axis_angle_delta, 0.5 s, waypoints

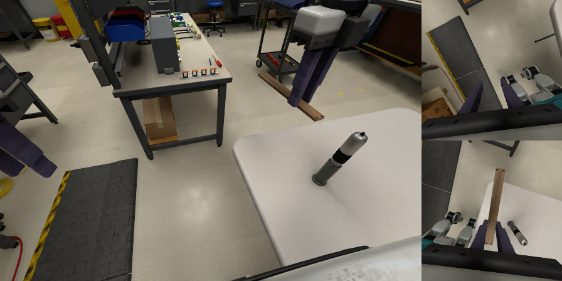R 422 -289 322, 0 0 -100, 17 -99 0, 24. L 385 263 283, 0 0 -100, -26 -97 0, 52. Base. Head -13 48. Camera 147 -18 545, 65 -15 -74, -22 -97 0

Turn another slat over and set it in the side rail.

right position: 0.0 0.0 0.0; rotation: 0.27 -0.96 -0.01 0.1; gripper: 0.0
left position: -0.1 0.0 0.0; rotation: -0.13 -0.97 0.21 0.1
base: -14.6 0.0 0.0
